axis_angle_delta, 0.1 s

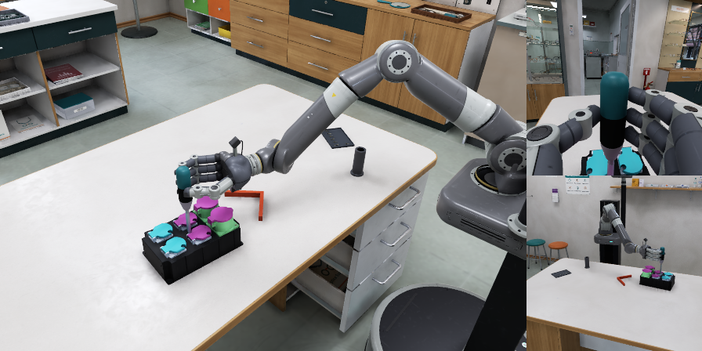R 629 640 241, 31 95 -1, 95 -31 0, 30, tips 0 -28 176, 30 24 178, 0 24 177, -30 25 178. Base. Camera -129 1197 915, 55 -61 -57, -74 -67 1

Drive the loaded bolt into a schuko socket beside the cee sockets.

position: 0.3 0.0 0.0; rotation: 0.99 -0.12 -0.04 0.6; gripper: 1.5; thumb: 0.0 2.4 -0.9; index: 0.0 -1.3 -0.4; middle: 0.0 -1.3 -0.5; ring: 0.0 -1.4 -0.4
base: 0.0 0.0 0.0
